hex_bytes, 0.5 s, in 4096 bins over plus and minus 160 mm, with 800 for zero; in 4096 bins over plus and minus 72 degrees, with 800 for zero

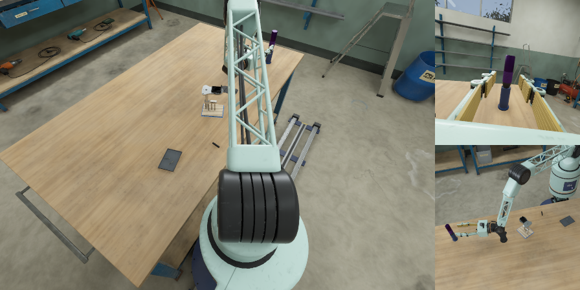R 310 676 1267, 67 0 74, 74 0 -67, 70. Base. Camera 825, 0 81 58, 100 0 0

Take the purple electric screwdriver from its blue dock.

7BE824A948088007FF9A1800800800
